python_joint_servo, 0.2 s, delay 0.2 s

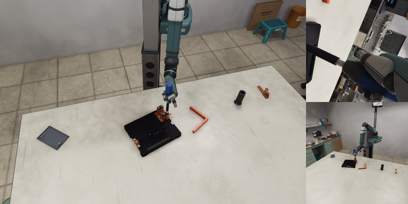R joints 92 51 119 -61 -75, 7 -600 202, -61 -69 -40, 75 -67 1, 0, tips 65 96 79, 21 36 84, 5 27 65. Torso joints 736. Base. Camera 30 -1312 1047, -6 64 -76, 100 10 0
arm.servo_j([1.610, 0.897, 2.070, -1.073, -1.309])
arm.gripper.move(0.000)
arm.move_thumb(0.065, 0.096, 0.079)
arm.move_index(0.021, 0.036, 0.084)
arm.move_middle(0.005, 0.027, 0.065)
torso.move(0.736)
base.move(0.000, 0.000, 0.000)

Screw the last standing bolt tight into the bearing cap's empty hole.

arm.servo_j([1.611, 0.916, 2.058, -1.076, -1.306])
arm.move_thumb(0.065, 0.095, 0.080)
arm.move_index(0.021, 0.036, 0.074)
arm.move_middle(0.005, 0.034, 0.057)
